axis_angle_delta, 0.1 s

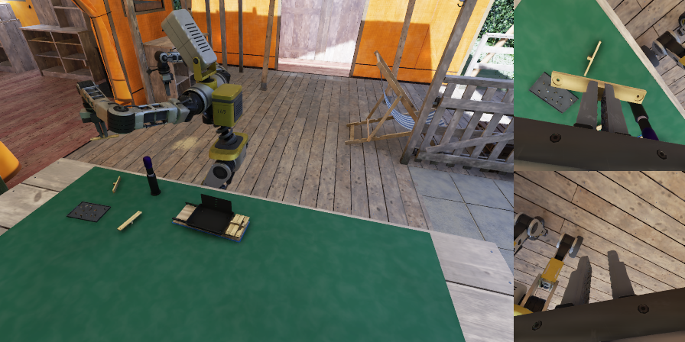R 401 -198 272, 0 0 -100, 65 -76 0, 22. L 400 361 270, -1 0 -100, -82 -58 1, 7. Base. Camera -537 1218 852, 20 -79 -59, -97 -26 2

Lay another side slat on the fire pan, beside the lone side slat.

right position: -0.1 0.0 0.1; rotation: 0.01 -1.00 0.01 0.1
left position: -0.1 0.0 0.1; rotation: -0.01 -1.00 -0.01 0.1; gripper: 0.0
base: 0.3 0.0 0.1
